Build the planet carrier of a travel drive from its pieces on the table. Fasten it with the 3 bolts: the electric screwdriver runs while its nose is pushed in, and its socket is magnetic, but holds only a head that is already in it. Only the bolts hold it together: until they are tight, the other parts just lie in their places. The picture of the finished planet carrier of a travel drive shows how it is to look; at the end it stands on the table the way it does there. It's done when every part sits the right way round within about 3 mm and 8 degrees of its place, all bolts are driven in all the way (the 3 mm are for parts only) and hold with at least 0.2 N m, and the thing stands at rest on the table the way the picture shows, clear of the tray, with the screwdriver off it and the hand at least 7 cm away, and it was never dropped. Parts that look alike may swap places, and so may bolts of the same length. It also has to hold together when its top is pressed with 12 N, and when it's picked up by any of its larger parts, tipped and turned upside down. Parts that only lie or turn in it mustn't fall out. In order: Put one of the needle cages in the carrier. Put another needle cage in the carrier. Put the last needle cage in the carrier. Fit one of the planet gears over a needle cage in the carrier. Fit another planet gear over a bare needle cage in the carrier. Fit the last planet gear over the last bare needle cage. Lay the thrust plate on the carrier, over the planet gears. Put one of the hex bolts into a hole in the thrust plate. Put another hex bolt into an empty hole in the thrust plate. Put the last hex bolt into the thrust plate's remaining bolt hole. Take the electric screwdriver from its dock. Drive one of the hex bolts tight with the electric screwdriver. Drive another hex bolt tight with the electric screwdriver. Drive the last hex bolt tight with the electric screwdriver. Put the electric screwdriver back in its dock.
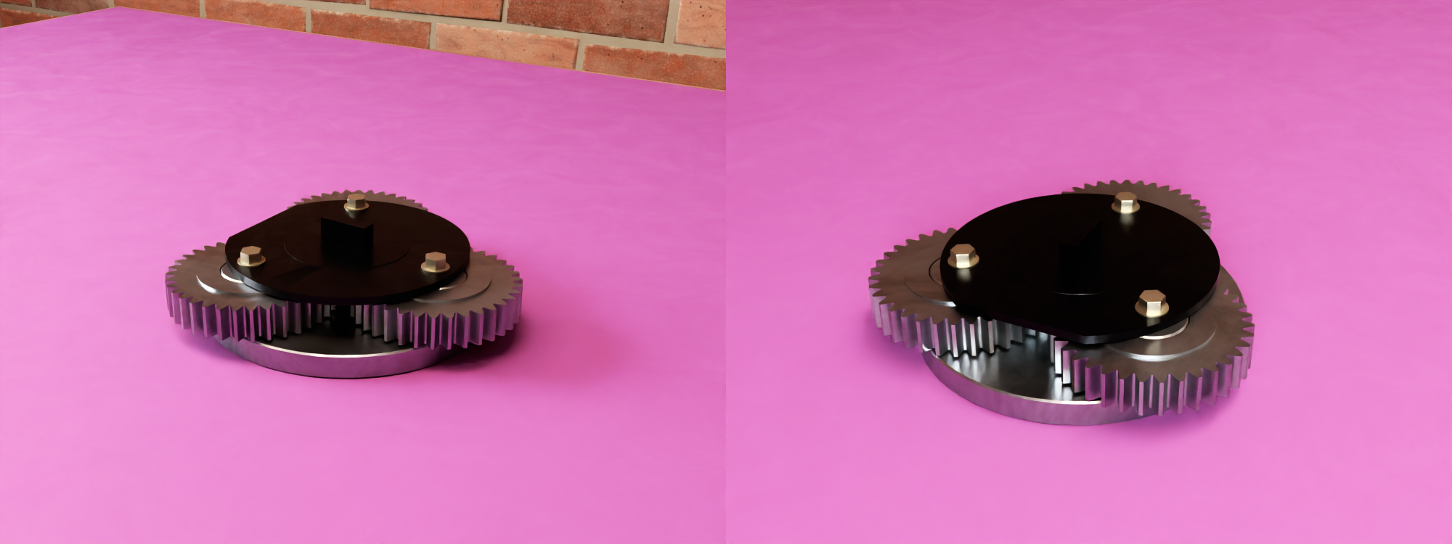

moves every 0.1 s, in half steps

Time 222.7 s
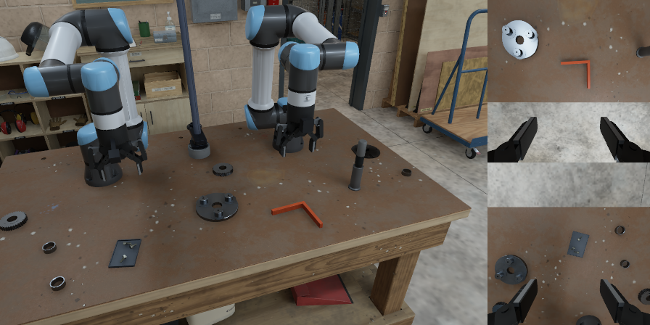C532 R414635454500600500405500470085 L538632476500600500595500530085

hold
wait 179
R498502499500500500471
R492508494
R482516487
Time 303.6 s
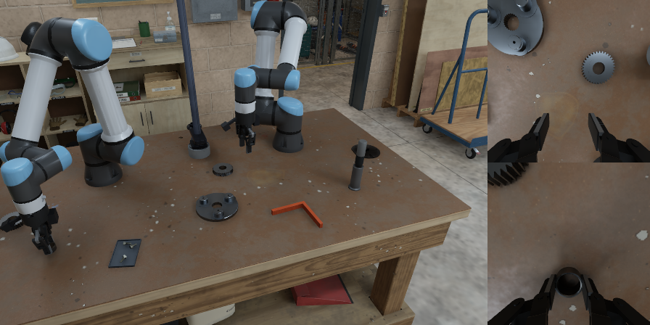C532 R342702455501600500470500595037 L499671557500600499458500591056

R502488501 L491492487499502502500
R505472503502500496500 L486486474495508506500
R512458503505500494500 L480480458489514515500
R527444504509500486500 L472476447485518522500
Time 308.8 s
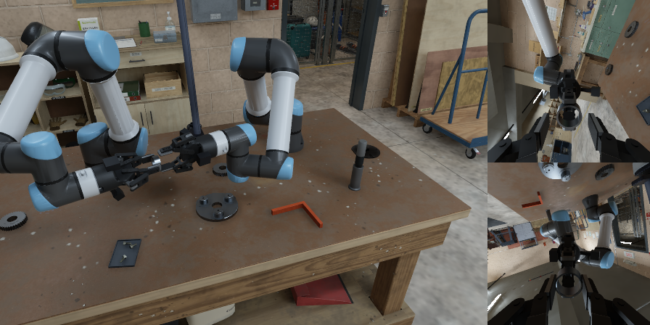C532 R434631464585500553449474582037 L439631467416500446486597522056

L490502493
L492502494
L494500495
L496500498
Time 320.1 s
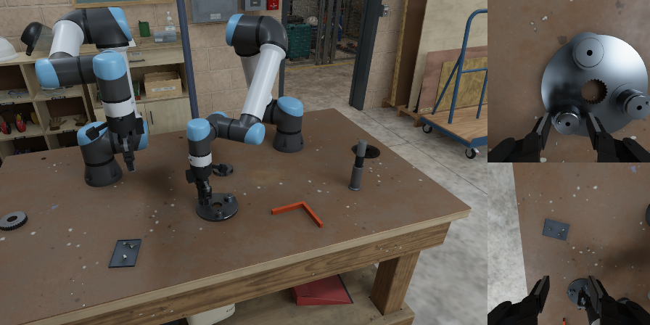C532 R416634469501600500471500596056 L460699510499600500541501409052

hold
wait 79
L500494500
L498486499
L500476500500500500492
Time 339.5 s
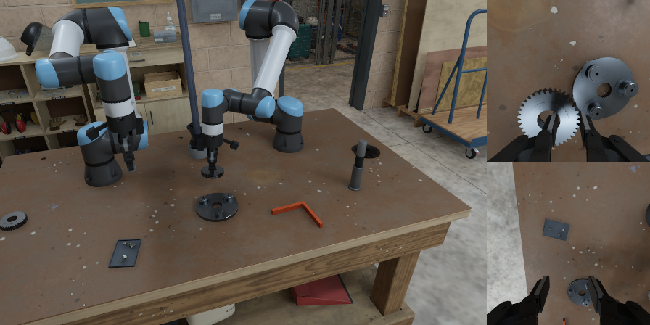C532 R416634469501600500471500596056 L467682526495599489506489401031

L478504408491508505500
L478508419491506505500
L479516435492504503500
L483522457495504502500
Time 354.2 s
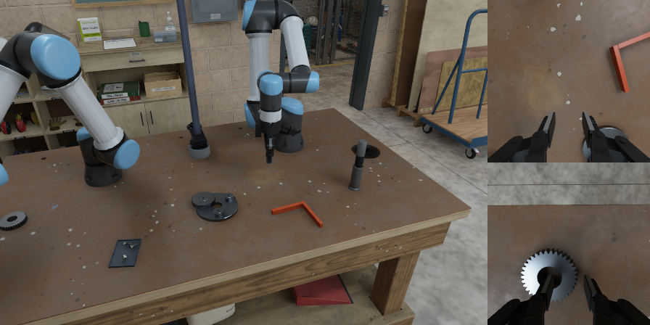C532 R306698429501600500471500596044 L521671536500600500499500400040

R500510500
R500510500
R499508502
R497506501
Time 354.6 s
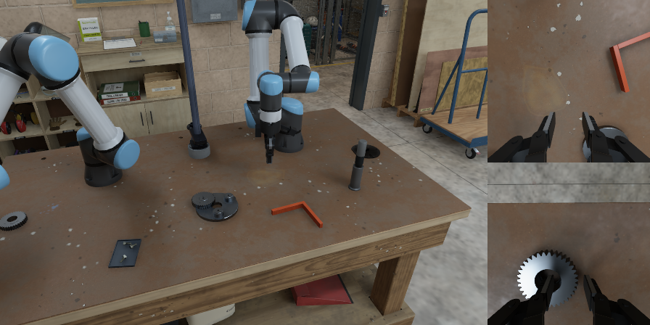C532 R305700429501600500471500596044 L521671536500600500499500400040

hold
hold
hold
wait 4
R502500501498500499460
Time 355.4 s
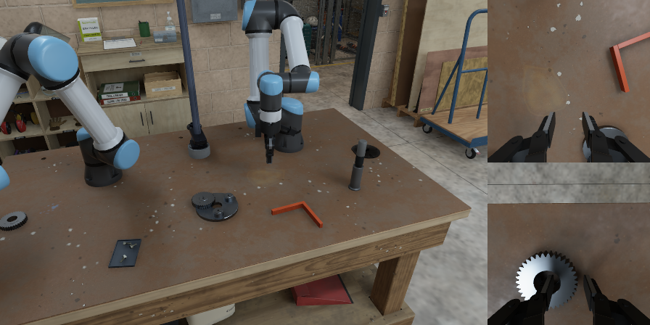C532 R305700429501600500471500596044 L521671536500600500499500400040

R500500500498500499460
R500500500500500500466
hold
hold
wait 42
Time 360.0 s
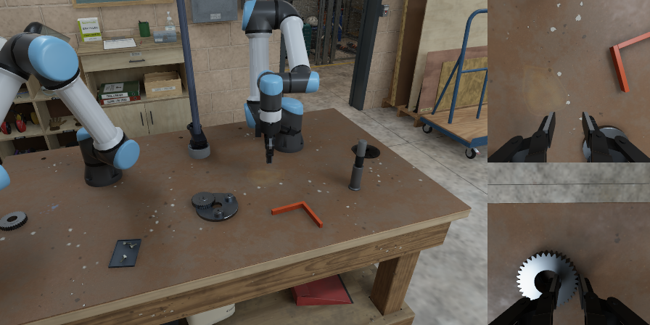C532 R305700429501600500471501596027 L521671536500600500499500400040

L500500500500500500504
R500496500 L495496496
R500488500 L489492490499498502500
R504472502501500498500 L475486482496494509500
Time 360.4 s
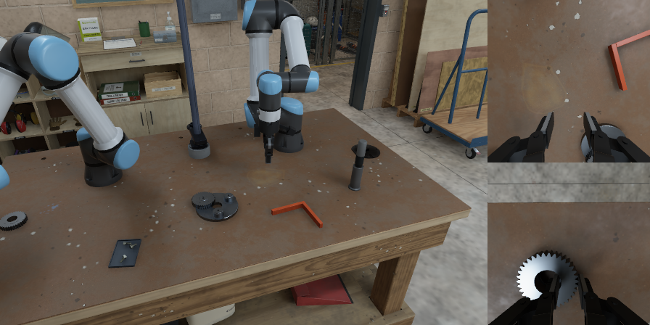C532 R306699429501600501471500596027 L520670535498600500500500400044

R510454502502500496500 L461480471490488517500
R527440508505500489500 L451474462487482523500
R548434516511500481500 L449472459486480526500
R569430518514500475500 L447470458487480529500
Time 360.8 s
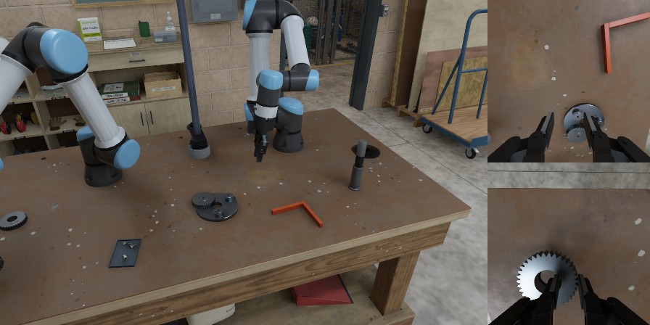C532 R313687432511599507470497595027 L509664526482598489514491401044

R581430520517500473500 L449470459488480530500
R587434521518500471500 L448472460488480530500
R591440522519500469500 L446472460488480532500
R594444526519500469500 L449472459489480533500
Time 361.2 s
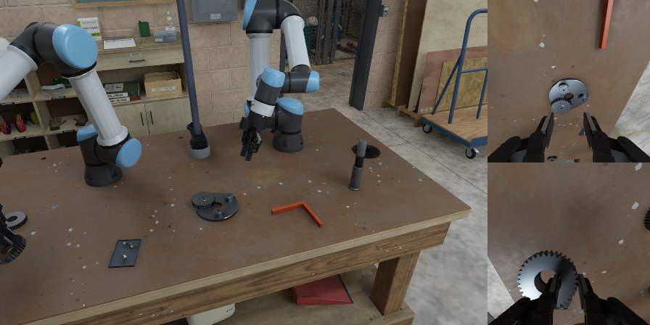C532 R332674437530593520469490595027 L498658518465591478531489406044

R597442527519500469500 L450472459491480533500
R597442527517502468500 L450472461491482533500
R595446528517502468500 L447470462493484534500
R592446529519500469500 L447470462493484534500
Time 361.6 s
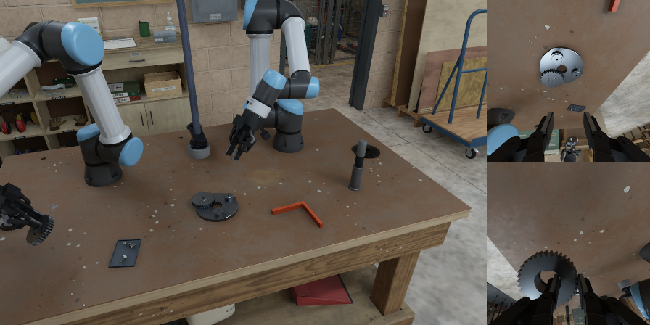C532 R353663443549581531466485593027 L487651509448579468545494411044

R592446529519500469500 L449470463493484534500
R592448529519500469500 L449468463495484535500
R594450530519500469500 L448466460496484538500
R594452530519502469500 L445468461496486538500
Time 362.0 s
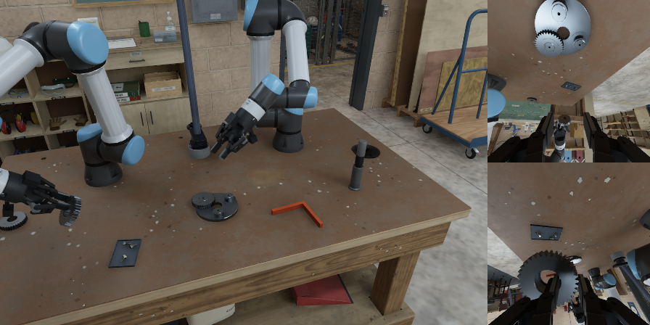C532 R373652450564565541462480590027 L475644501435564459556504417044

R596452531519502469500 L444470463497488536500
R594454530519500469500 L445470461497488536500
R594454526519500469500 L448470460498490539500
R597456525519502469500 L448470460498492539500
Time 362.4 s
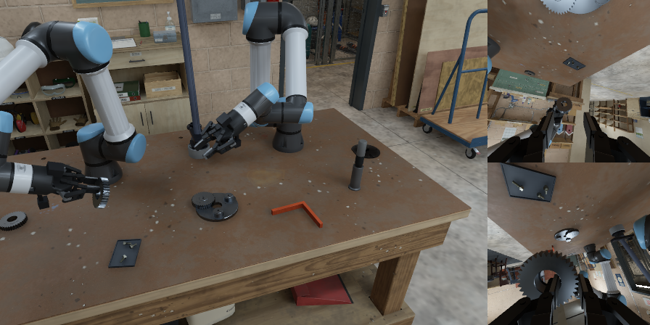C532 R394642456576544549458476587027 L464638492425545452560518422044

R595456524519502469500 L450470459498492539500
R591458527519502469500 L450470461499492539500
R591460527519502469500 L450472461499494539500
R581464529518502471500 L449476463499496539500
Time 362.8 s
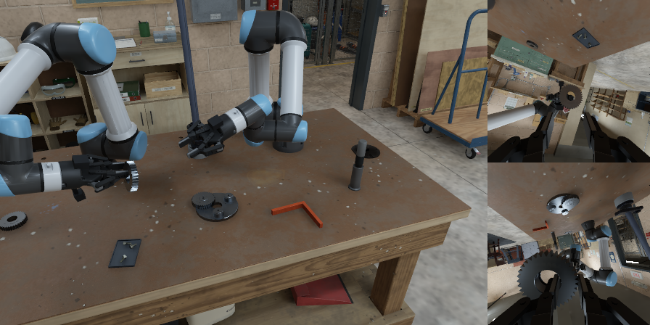C532 R414634462583520552453474584027 L453631484418524448557534426044

R571466528517500473500 L447478462499496539500
R559472525513500477500 L450482466498498537500
R549480523510500483500 L456486471498498532500
R536488517509502486500 L467492480500500524500
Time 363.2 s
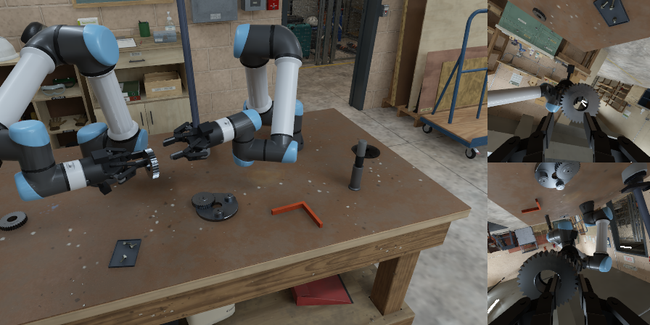C532 R426629468584504554449474582027 L443628477416505447549547427044

R524494511507502490500 L479496488499500517500
R510496507 L490498493498500510500
R504498502
hold
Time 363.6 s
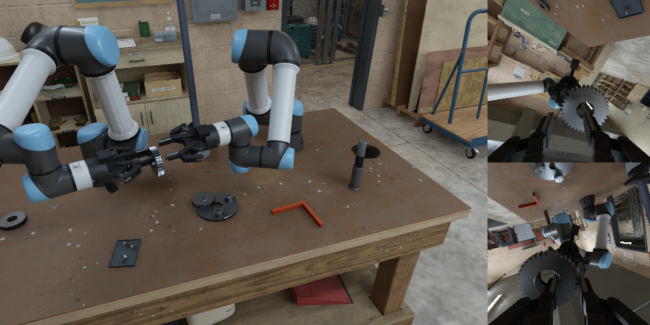C532 R428628469585501553449473582027 L441627476415500447546550426044

R500498500499500497500
hold
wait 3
L498500499
L496500498
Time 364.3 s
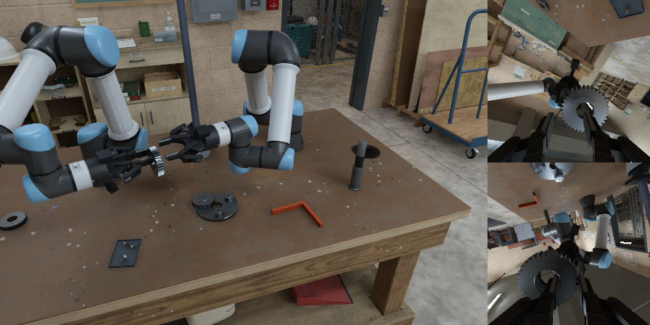C532 R428628469585500553449474582027 L440627476415500447546550426044

L495500496
L494498495
L492498494
L493498492
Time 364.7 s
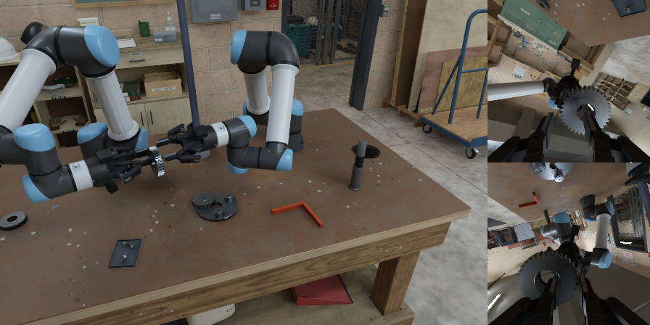C532 R428628469585500553449474582027 L439627475415500447546549426044

L494498493
L494500495
L492500494
L490500493
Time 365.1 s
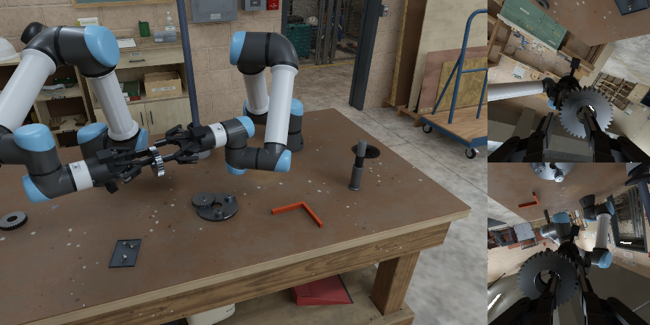C532 R428628469585500553449474582027 L437627473415500447546550426044

L490500493
L491500496
L491500496
L493500497
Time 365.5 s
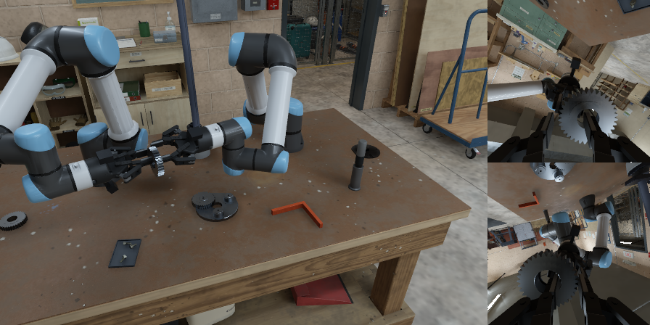C532 R428628469585500553449474582027 L435627472415500447546550426044

L494500495
hold
hold
hold
L500500500
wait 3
L500500500500500500460
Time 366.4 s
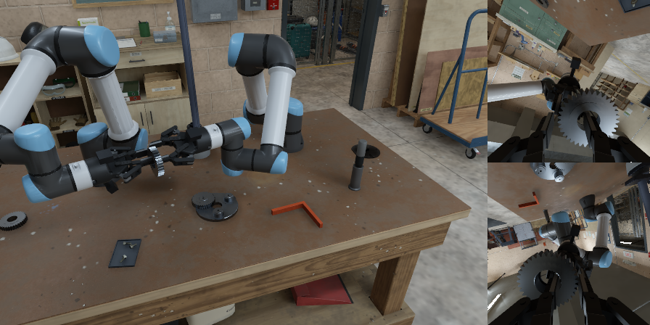C532 R428628469585500553449474582027 L435627471415500447546550426044

L500500500500500500460
L500500500500500500460
L500502500500500500468
R500500500
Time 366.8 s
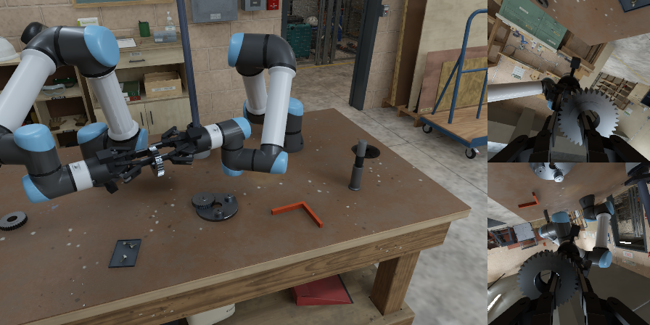C532 R428628469585500553449473582028 L435627471415499447546549426031

hold
R500498500
hold
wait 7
R500498500500500500517
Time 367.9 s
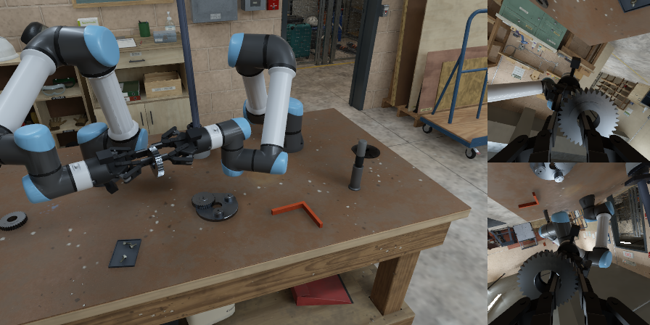C532 R428628469585500553449473582028 L435627471415499447546549426031

hold
hold
hold
hold
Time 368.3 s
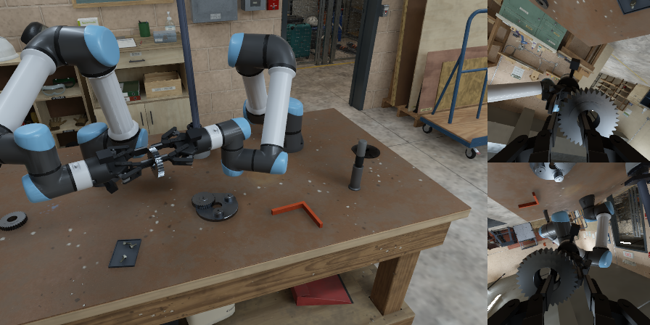C532 R428628469585500553449473582045 L435628471415500447546550427031

hold
L500496500
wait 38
R496500498 L504498502500500500500
R490500493 L510498507
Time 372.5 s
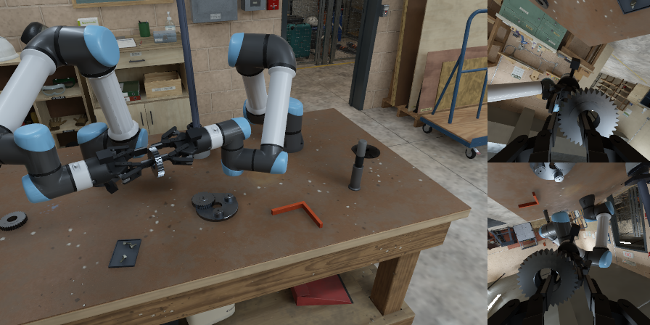C532 R428628469585500553449473582045 L435627472415500447546550427031

R484500488 L522502515502500496500
R476500485 L536512523510498489500
R473500487495500506500 L544524529516498479500
R478502494487500518500 L546534530522498472500
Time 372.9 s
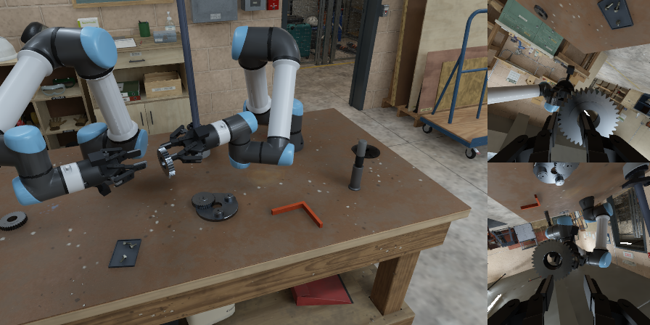C532 R423628466585502553450473582045 L442630476416511446551551431031

R488502503481500527500 L543542526524496472500
R491502505479500532500 L538548527525496470500
R493502506480500533500 L537552526523494469500
R495502506480500535500 L536554523523494469500
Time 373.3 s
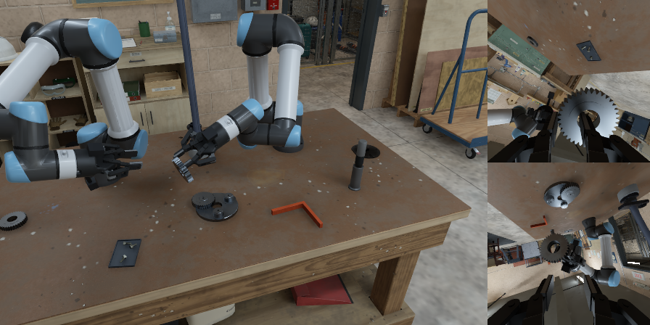C532 R421629466581527551455475585045 L451641482423538448564551442031

R496504505479500532500 L531556519523494469500
R497502503479500532500 L530554521523494469500
R497502503478500534500 L528556524523492469500
R496502505478500534500 L527556523521490468500
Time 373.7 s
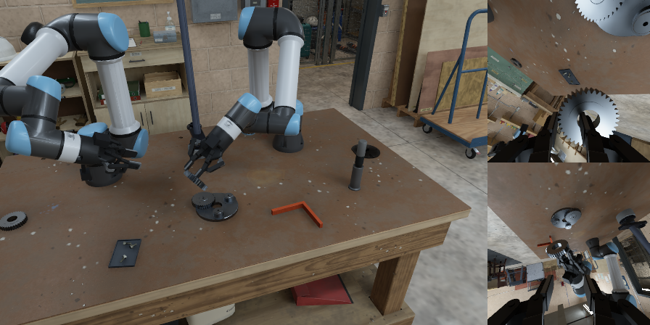C532 R420630467572553546460478589045 L457654486437562454577544454031

R495504506479502532500 L528556522521492468500
R496504505479502532500 L526554521521492468500
R497502503478500534500 L525556518521490468500
R495502502478500534500 L524560515520490467500
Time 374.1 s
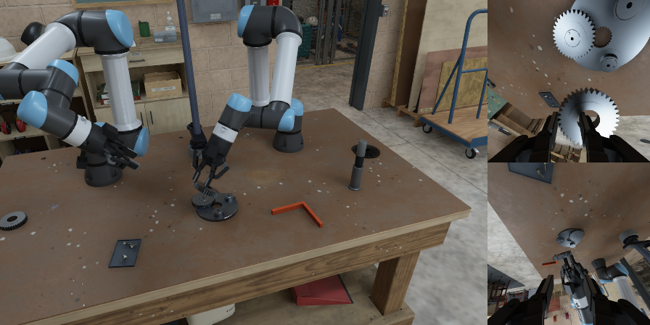C532 R419631468556574536465482592045 L463668491457582463589531466031

R495502502479500532500 L522562515520490467500
R497500503479500532500 L520562514519490469500
R497500503479500532500 L516560512517490468500
R496500505479500532500 L513556510515490472500
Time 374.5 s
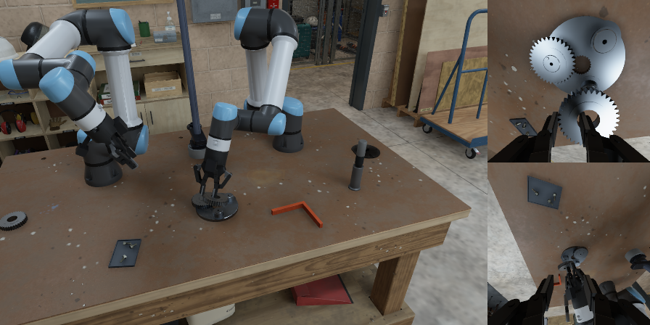C532 R418631468537590523468489594045 L467682494480594474596514476031

R494502504479500532500 L510544507511492476500
R495500502479500532500 L505530504508496484500
R497502503481500531500 L502514501504498491500
R497502503482500529500 L499504502502498496500
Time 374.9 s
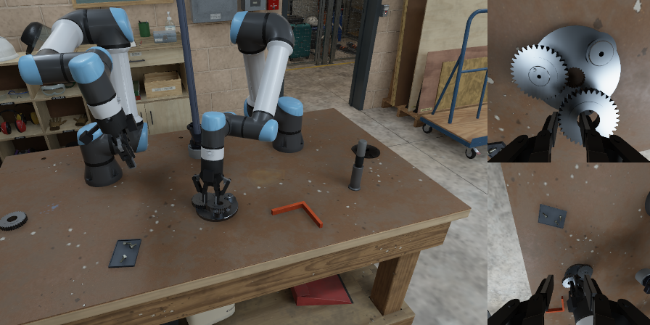C532 R417631469515599509470495595045 L469690495493598480598503481031

R497500501484500526500 L500498500
R497498501488500516500
R497498501493500510500
hold
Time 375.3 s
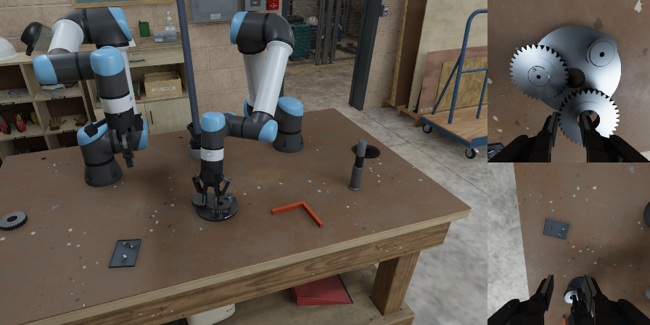C532 R416631469501600500471500596045 L469690494493598480598503481031

hold
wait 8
L500498500
L500502500
L499506502
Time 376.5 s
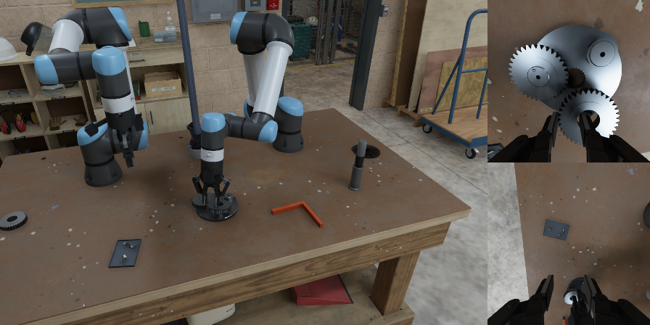C532 R416631469501600500471500596045 L468691494493598480598503481031

L499506502
L500506500
L503506499
L502506501
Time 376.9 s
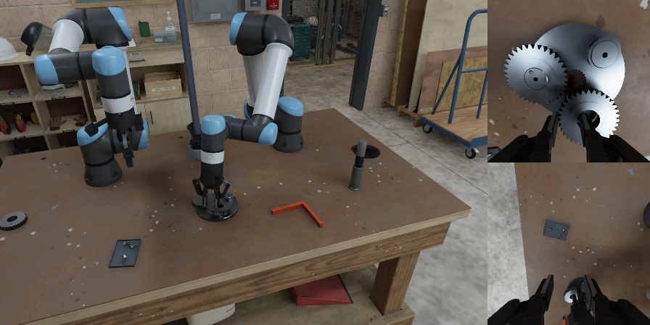C532 R416631469501600500471500596045 L469693495493598480598503481031

L500504500
L498504499
L499502497501500498500
L499502497503500497500
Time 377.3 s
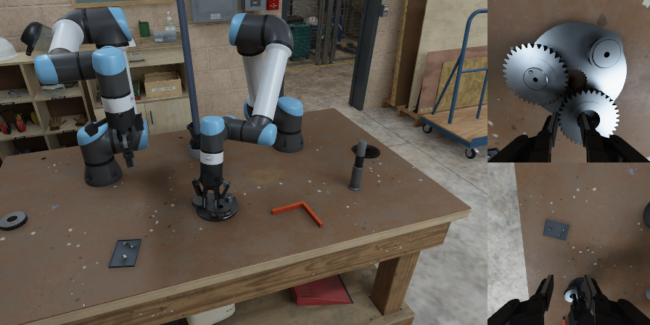C532 R416631469501600500471500596045 L468693494494598480598503482031

L498502495508500497500
L500500496513500495500
L500498496516502494500
L500500496516502494500
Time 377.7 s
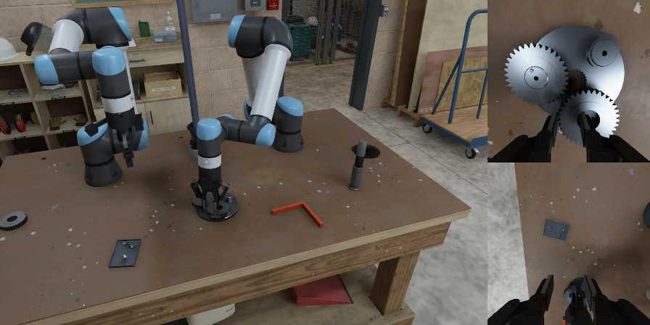C532 R416631469501600500471500596045 L468694494497600491598501481031

L500500496513500495500
L501500498511500496500
L500500500508500497500
L500502500
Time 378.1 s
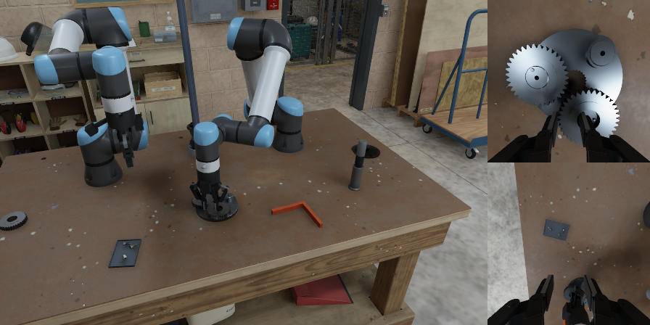C532 R416631469501600500471500596045 L468695493499600499598501482031

L500500500502500496500
L500500500501500498500
hold
hold
hold
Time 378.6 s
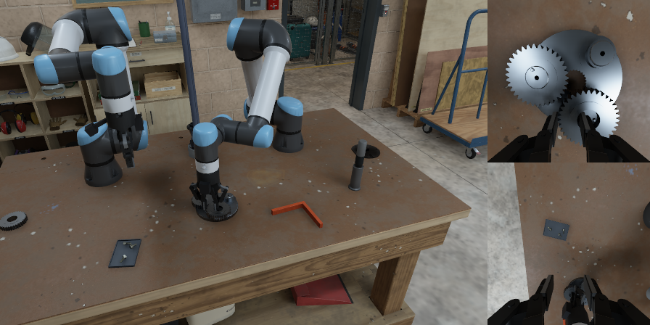C532 R416631469501600500471500596045 L468695493500600499598500482031

L500498500500500500509
hold
L500500500500500500514
L500500500498500499508
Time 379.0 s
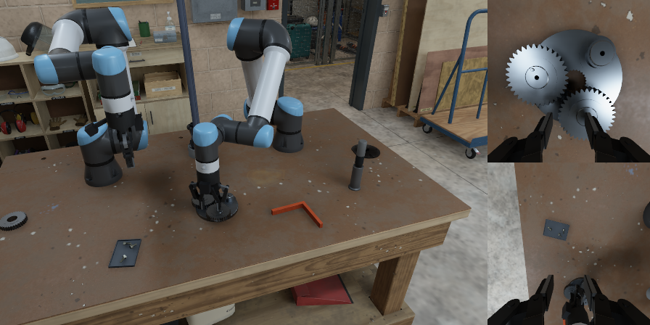C532 R416631469501600500471500596045 L468695493499600499598501481046

hold
hold
hold
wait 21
R496504500500498500500 L500494500
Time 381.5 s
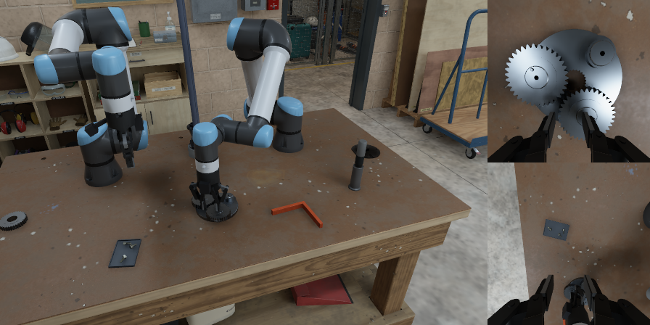C532 R416631469501600500471500596045 L468695493500600499598500482040

R486508502 L500486500
R468516507500494500500 L504474502
R449522510500486500500 L511464505
R431532512500478500500 L525456512
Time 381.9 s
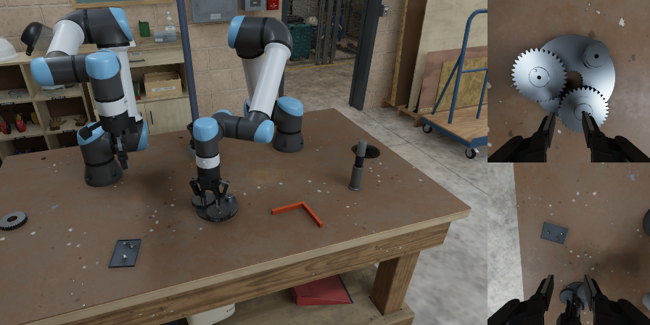C532 R409634470501600500465500594045 L469690494500600499598500481040

R415538516500472500500 L545454523
R408542517499470502500 L564454529503500499500
R404544517499470502500 L576456535
R402546516499470502500 L583464540
